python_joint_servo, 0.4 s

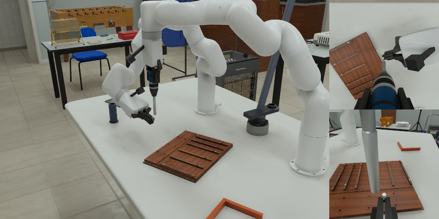R joints 2 29 -4 111 61 87 -144, 500 -135 137, -31 87 -38, 94 34 0, 2. L joints 38 30 12 61 -6 89 49, 481 -112 328, 0 -1 -100, 0 -100 1, 37. Camera 1018 978 688, -44 -81 -39, -88 48 -3
right.servo_j([0.036, 0.504, -0.076, 1.939, 1.065, 1.523, -2.510])
right.gripper.move(0.002)
left.servo_j([0.672, 0.516, 0.218, 1.064, -0.100, 1.560, 0.859])
left.gripper.move(0.037)

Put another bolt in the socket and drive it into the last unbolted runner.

right.gripper.move(0.000)
left.servo_j([0.673, 0.542, 0.214, 1.025, -0.106, 1.582, 0.854])
left.gripper.move(0.027)
